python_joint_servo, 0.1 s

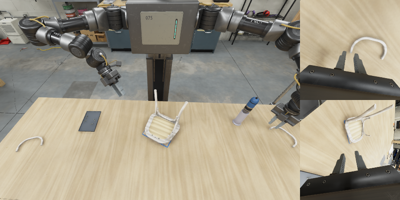R joints 94 62 -106 144 -43 -23 -173, 410 -202 209, 36 52 -77, 34 70 63, 30. L joints 90 63 -126 65 -56 15 36, 462 648 45, 0 0 -100, 87 50 0, 24. Torso joints 739. Base. Camera 910 -15 713, -67 -5 -74, -5 100 -2
right.servo_j([1.639, 1.086, -1.844, 2.506, -0.746, -0.393, -3.012])
right.gripper.move(0.030)
left.servo_j([1.570, 1.107, -2.207, 1.131, -0.978, 0.258, 0.625])
left.gripper.move(0.024)
torso.move(0.739)
base.move(0.000, 0.000, 0.000)

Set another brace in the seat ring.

right.servo_j([1.656, 1.086, -1.841, 2.511, -0.758, -0.383, -2.994])
left.servo_j([1.533, 1.093, -2.186, 1.102, -0.969, 0.255, 0.617])
torso.move(0.734)
